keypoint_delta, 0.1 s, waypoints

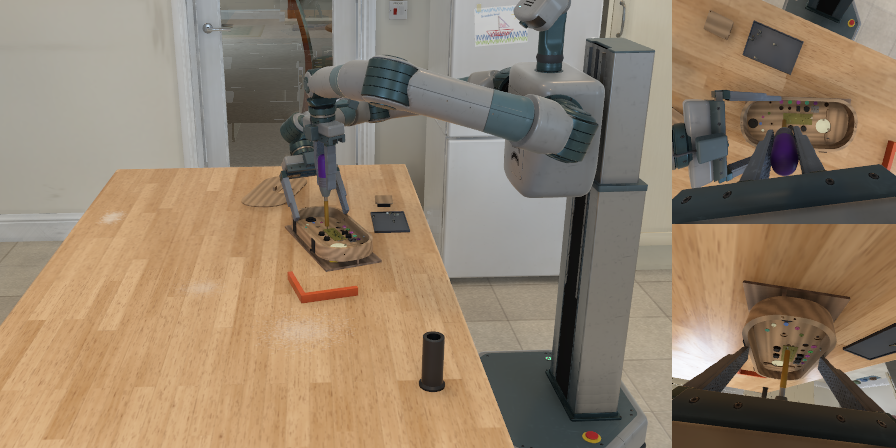R -47 734 1979, 26 70 -66, 93 0 37, 128. L -31 645 1958, 4 100 3, 53 0 -85, 34. Base. Camera 1562, 0 36 93, 100 1 0

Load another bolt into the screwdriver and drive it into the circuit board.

R500503500497499499505500503 L499504500495499509506499492 B500499500
